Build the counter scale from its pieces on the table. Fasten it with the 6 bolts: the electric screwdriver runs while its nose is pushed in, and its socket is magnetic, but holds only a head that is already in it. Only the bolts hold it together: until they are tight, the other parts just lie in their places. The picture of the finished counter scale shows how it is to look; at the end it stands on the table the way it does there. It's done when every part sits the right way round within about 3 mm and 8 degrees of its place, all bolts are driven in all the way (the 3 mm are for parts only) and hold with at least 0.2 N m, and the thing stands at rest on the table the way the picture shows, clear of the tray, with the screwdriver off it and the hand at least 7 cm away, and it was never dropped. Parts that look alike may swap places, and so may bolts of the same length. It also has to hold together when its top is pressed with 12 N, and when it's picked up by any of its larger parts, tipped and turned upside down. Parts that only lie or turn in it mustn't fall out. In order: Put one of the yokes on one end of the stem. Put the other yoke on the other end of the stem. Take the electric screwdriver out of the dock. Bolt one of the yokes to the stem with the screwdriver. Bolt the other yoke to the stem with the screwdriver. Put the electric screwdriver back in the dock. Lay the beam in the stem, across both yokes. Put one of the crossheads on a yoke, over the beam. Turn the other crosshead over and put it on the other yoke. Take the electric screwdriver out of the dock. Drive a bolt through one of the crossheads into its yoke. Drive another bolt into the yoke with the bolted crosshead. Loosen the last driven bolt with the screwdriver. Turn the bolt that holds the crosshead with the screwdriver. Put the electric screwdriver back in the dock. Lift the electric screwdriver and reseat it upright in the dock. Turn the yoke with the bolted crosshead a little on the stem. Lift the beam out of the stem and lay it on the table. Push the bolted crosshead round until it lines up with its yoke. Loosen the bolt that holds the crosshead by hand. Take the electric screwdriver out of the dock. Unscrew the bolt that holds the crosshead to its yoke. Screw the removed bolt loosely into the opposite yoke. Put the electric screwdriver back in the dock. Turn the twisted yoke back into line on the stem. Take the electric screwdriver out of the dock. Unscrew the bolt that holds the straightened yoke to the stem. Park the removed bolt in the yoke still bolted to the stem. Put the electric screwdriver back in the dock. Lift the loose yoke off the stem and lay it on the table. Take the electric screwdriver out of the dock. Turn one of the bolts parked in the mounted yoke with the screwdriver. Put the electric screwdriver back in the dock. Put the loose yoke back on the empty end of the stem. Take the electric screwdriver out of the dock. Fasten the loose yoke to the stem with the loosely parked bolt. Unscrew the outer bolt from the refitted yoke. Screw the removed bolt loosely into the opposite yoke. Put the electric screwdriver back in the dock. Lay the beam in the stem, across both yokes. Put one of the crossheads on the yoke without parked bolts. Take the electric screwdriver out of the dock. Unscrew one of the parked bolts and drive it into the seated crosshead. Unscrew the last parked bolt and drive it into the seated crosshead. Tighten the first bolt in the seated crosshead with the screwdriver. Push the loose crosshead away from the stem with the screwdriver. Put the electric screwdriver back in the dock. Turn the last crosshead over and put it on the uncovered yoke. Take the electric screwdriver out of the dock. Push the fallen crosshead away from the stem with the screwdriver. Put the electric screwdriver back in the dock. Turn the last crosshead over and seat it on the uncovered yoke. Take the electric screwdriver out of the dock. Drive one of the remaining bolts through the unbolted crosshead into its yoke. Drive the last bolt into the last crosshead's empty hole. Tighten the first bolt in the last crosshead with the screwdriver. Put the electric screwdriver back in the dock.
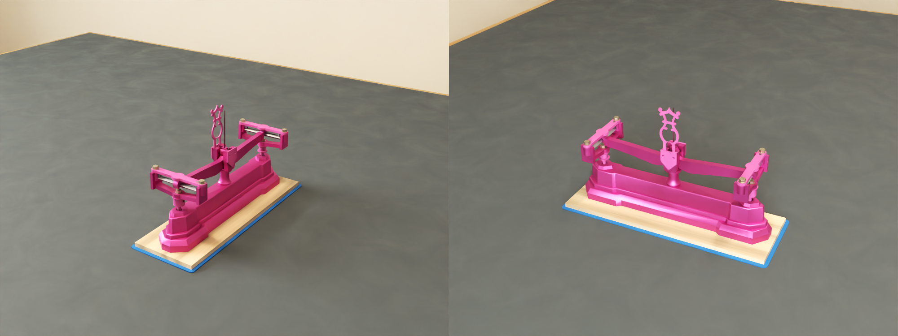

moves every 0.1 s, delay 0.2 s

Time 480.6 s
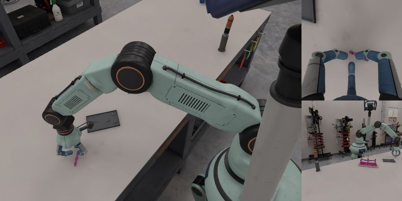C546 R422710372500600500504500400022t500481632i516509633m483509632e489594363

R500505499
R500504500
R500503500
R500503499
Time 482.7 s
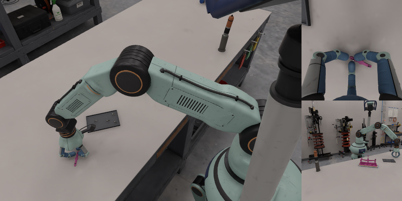C546 R422714372500600500504500400013t500485631i512507631m488507631e489596363

Rt500501500i499499500m501499500
Rt500502500m501499500
Ri499500500m501499500
Ri499500500m501499500
Rt500501500i498499500m501500500
Rm501500500
Rm502500500
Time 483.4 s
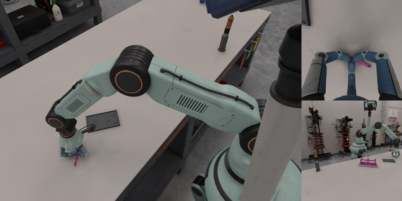C546 R422714372500600500504500400010t500487631i511506631m489506631e489596363

Rt500501500
Rm502499499
Ri498499499
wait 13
R500500500t500502499i495498497m505498497
R500499500t500506497i491495494m509495494
R501496500502500500500t500508495i488494491m512494491
R502492502505501500500
R506487505511503500500m513495491
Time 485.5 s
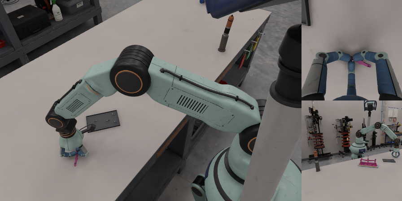C546 R422714372500600500504500400007t500489631i511505631m489505631e489596362

R511481508519504500500t500504497i487496491
R515479509523505499500t500503498
R515480509525505499500m513497491
R514482508526505498500
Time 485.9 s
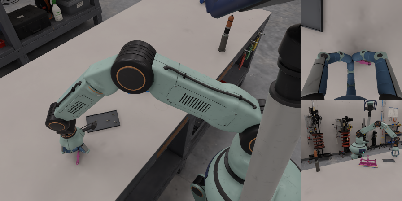C546 R426707376500598521500521402004t500492629i511504631m489503631e491588357

R513485506526506498500
R513487505527506498500t500502499
R513489505527505497500i487497491m514498490
R512493504526505496500
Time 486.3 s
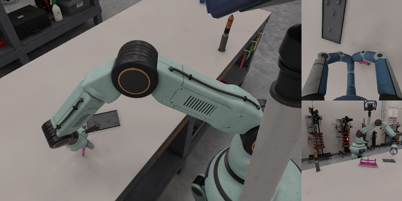C546 R431700380504586551494551414004t500492629i510504631m489503631e491586350

R510496503526506496500
R509499500527505496500
R506501497527504495500i486497490
R503504494526503495500m515499490
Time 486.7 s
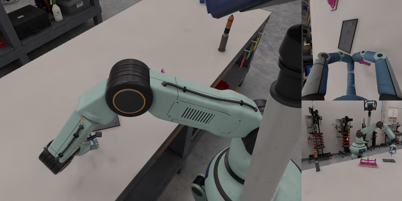C546 R437696383514556581491583444004t500492629i510504631m489503631e486598340

R501507491526501495500m514499490
R499508488523501495500t500501500i486497491
R498507484516500496500m515499490
R498506483509500498500i486497490
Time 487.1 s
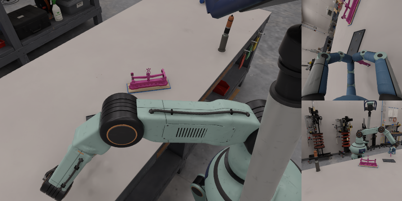C546 R438697380519521596496598479004t500493629i510504631m489503631e481621333

R497503483504500499500
R497503483i486498490m515500490
R497503483
R497502484
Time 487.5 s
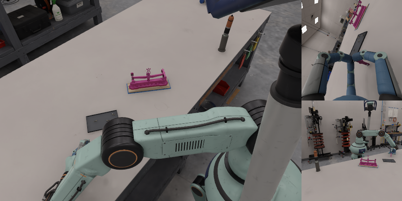C546 R437698372520509598499600491004t500492629i510504631m489503631e482629327

R497502484t500503497i488495491m512496491
R497502484m512496492
R497504485499500501500m512497492
R497504486497500501500
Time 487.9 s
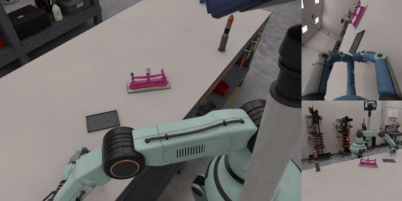C546 R436699366520509598499600491003t500493629i511504631m489503630e482632324

R496504487494500501500
R497505487490500502500
R497506488485500503500t500502499
R497507490482500504500
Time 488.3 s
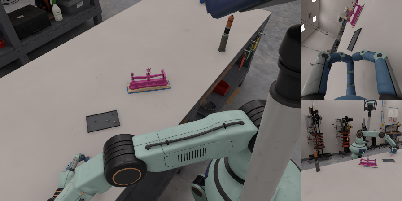C546 R434701359520516597497599484003t500493628i511503631m489502630e483633320

R498508492480500505500t500504499i487496493m513497493
R499508493479500505500t500505498
R500500500500500500500i489495493m511496493
Rt500506497i488495492m511496492
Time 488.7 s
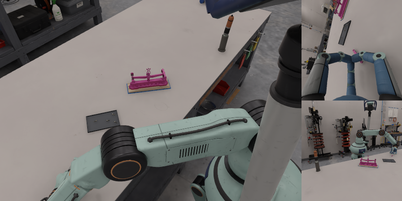C546 R433705355518539590492592462000t500493628i507503629m493502629e483623321

Rt500507497m512496492
Rt500507496i488494491
Ri487494491m512495491
Rt500507495m513495490
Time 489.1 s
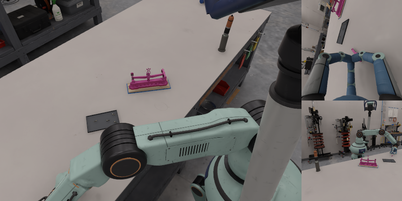C546 R433705355518539590492592462000t500494630i507503630m493502630e483623321

Ri487493490
hold
Ri487493490
R500501500499500500500
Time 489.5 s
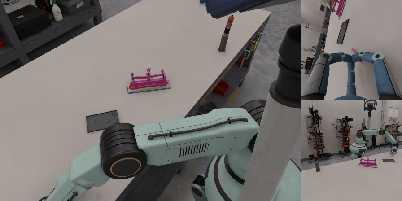C546 R433705355518539590492592462000t500494630i507503631m493502631e483623321

R499506497489500502500
R499511494478500504500
R499510494479500504500t500508495m513495490
R499507496486500503500
R499504498493501502500m513494490
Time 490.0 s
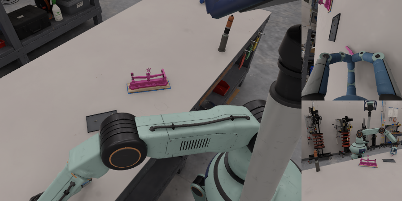C546 R433709353516559579489581442000t500495630i507503631m493502631e484613324

Ri486493490
R500500500499500500500
Rt500508494
Rm514494489
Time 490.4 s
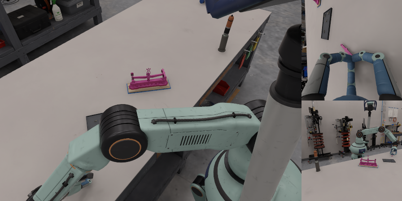C546 R433710352515564575487577437000t500495631i507503631m493502631e484611325

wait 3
Rt500507495i488493491m512495491
Rt500501498i494497495m506499495
Rt500495501i501502500m498503500
Rt500493502i504503501m496505501
Rt500494502m496504501
hold
hold
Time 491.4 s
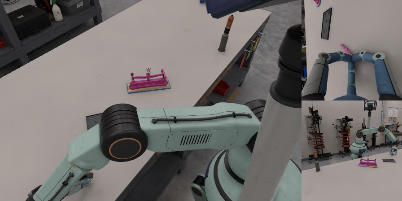C546 R433710352515565575487576437005t500489632i509505632m491505632e484611325

hold
Rt500491500i508505500m492504500
R499500499
Rt500494500
hold
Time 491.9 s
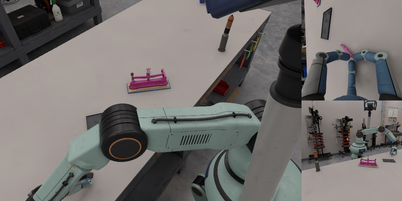C546 R433710352515565575487576437013t500485633i512507633m487507632e484611325

hold
hold
Rt500496500i505503500m496503500
R500501499
R499500498t500494500i508504500m493505500
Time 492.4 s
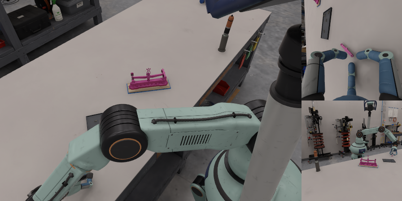C546 R433710352515565575487576437028t500478633i519511632m481510632e484611325

R499500497i507504501m494505501
R499500495t500496500i507505501m493505501
R500499494i505504500m495505501
R500498494t500498500m496504501
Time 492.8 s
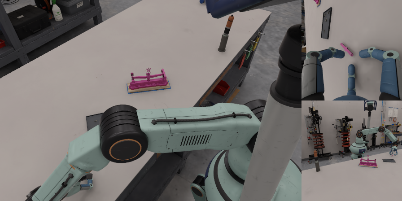C546 R432710351515565575487576437042t500472633i527514633m475514632e484611325

R499498495
R499499497i498499500m500501500
Ri497498500m502498500
Ri497498500m503498500
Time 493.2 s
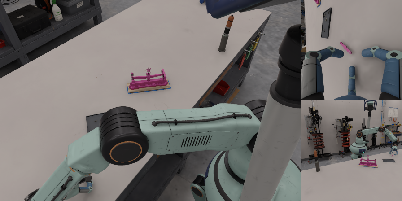C546 R432709348515565575487576437049t500470633i529517632m471518633e484611324

Ri498499500
hold
Rm501499500
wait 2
R500499499
R500497499
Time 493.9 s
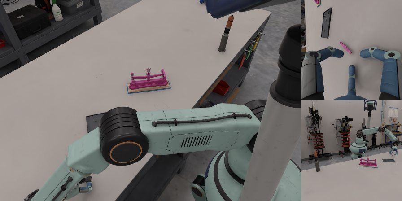C546 R432709348515565575487576437044t500470633i526515632m474515633e484611323

R500494499499500500500t500505500i496498500m504498500
R499491500495501499500
R498489501491501499500t500506500i496498500m505497500
R497488504485501499500t500504500i496498500m505497500
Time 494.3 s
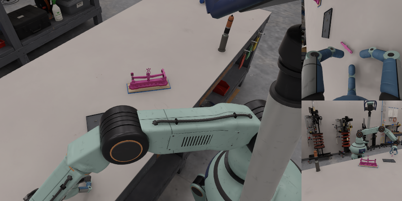C546 R432707348516567573488574434038t500474633i524514632m477514633e485609324

R497488507479501500500t500503500i496498500m505497500
R497489510475501501500t500503500i496497500
R497490512473501503500t500503500i496497500
R497491514472501505500t500499500i500499500m501499499
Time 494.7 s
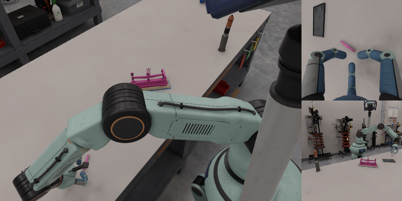C546 R431703350517582555487557419028t500478633i520512632m482511633e486599331

R497492514473502508500t500503498i495497498m506496497
R497494512477502509500t500507496i491495494m510494493
R498495511481501509500t500508495i489494493m511494493
R499497508487501507500t500499502i503502503m496503503
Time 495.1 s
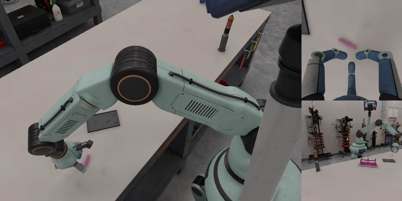C546 R429699354508599514482515403016t500482631i514508630m488507630e493584349

R499498506492501505500i506504505
hold
hold
R500500500499500500500
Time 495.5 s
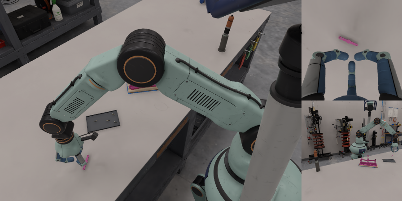C546 R429698357500600501480501402018t500482632i515508632m486509632e495580354

Rm499500500
hold
hold
hold
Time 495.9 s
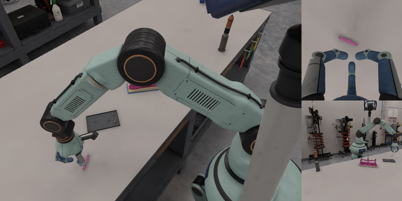C546 R429698357500600500480500402021t500481633i516509632m484509633e495580355

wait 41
R500502502
R502505505500499500500
R504509510500497500500
R506513514500496500500
R508516516500496500500
R509517517501496500500
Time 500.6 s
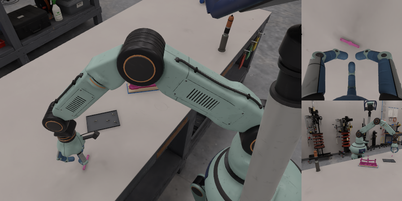C546 R430701360500600500483500401021t500481633i516509632m484509633e495582357

R508516514501496500500
R506514511500497501500
R504511508
R502508503500499500500
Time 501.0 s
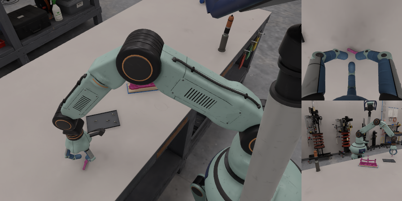C546 R433709366500600500489500401021t500481633i516509632m484509633e494584361

R501506500
R500506500
R500506500
R500505500
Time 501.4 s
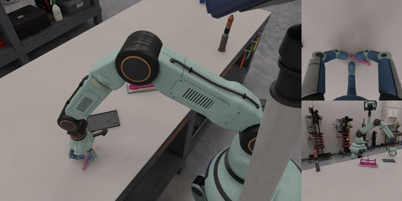C546 R434712368500600500490500400021t500481633i516509632m484509633e493586361

hold
hold
hold
hold
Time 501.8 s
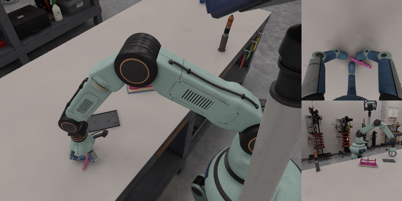C546 R434714368500600500490500400021t500481633i516509632m484509633e493587361

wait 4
Rt500502499i499499499m502499499
Rt500503498i497498498m503498498
Rm503498498
hold
Rt500501500
Rm501500500
Ri499499500
Rt500501500m501499500
Ri499499500m501499500
Rt500501500m501499500
Rt500501500i499500500
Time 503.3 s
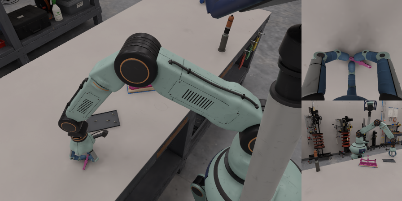C546 R434714368500600500490500400013t500485631i512507631m488507631e493587361

Rt500501500i499500500m501500500
Rt500501500
Ri499499500m501500500
Rt500501500m501499500
Ri499499500
Rm501499500
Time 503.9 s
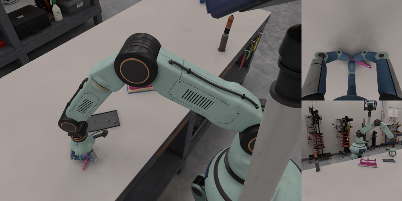C546 R434714368500600500490500400010t500486631i511506631m489507631e493587361

Rt500501500i499500500
hold
hold
Rt500501500i498499500m501499500
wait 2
Rm502500499
Rt500501500
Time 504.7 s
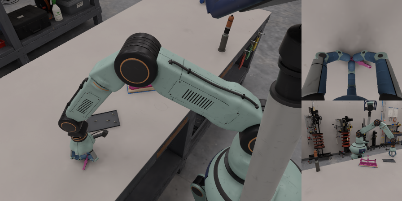C546 R434714368500600500490500400008t500488631i510506631m490505631e493587361

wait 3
Ri498499499
hold
Rt500502499i497498498m503498499
R500499500
R500498500
R500497500t500502499
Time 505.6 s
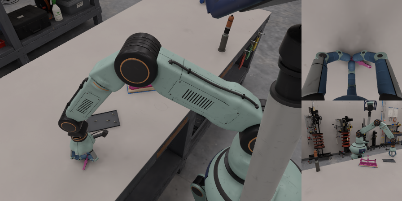C546 R434713368500600500490500400007t500488632i510505631m490505631e493587361

R500495500i497499498
R500493500m503499498
R500490500
R500488500
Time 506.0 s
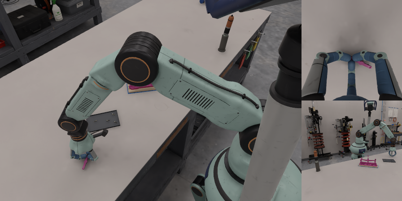C546 R434712368500600500490500400006t500489631i510505631m490505631e493585361

R500490500
hold
hold
hold
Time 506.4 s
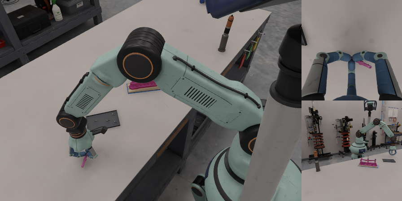C546 R434708368500600500490500400006t500489631i510505631m490505631e495583361

hold
hold
Rt500501500
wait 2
Ri496500498
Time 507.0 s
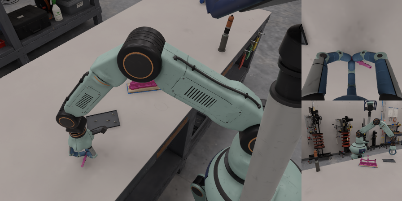C546 R434707368500600500490500400006t500489631i510505631m490505631e495583361

hold
hold
Rm504499497
hold
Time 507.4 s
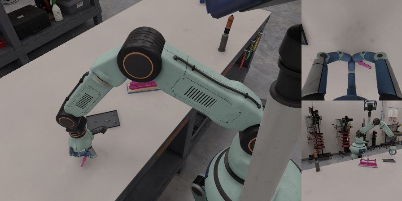C546 R434707368500600500490500400006t500489631i509505631m490505631e495583361

hold
hold
hold
hold
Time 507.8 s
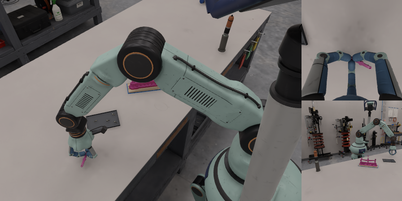C546 R434707368500600500490500400006t500489631i509505631m490505631e495583361

hold
hold
hold
hold
hold
Rm504500497
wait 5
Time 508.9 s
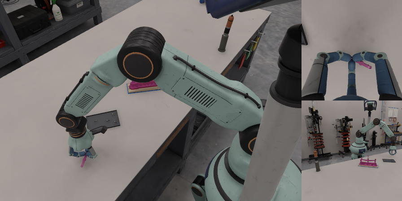C546 R434707368500600500490500400006t500490631i509506631m490506631e495583361

hold
hold
hold
hold
hold
Rm505499497
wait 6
R500499501
R501496505500498500500t500499500
R502493512500495499500
R504490523500494499500
R506487532500494499500t500502499i497498498m503498498
